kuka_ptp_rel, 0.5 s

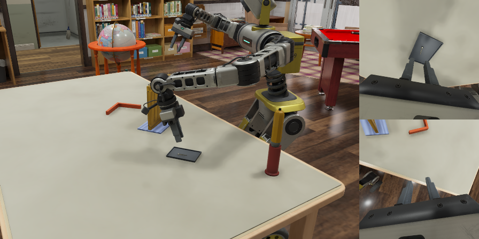R joints 105 83 -81 129 -92 90 -13, 388 -320 274, 42 0 -91, 78 -50 37, 34. L joints 84 47 -95 68 91 -98 2, 477 364 82, -29 10 -95, -34 -94 0, 26. Torso joints 362. Base. Camera 653 1447 613, -15 -91 -39, -99 16 0

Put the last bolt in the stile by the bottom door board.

R: PTP_REL {A1 -0.06, A2 0.06, A3 -0.05, A4 0.06, A5 -0.07, A6 -0.09, A7 0.00}
L: PTP_REL {A1 -2.93, A2 -1.91, A3 -2.17, A4 -2.48, A5 0.00, A6 4.67, A7 -0.40}
L: GRIP(16.1)
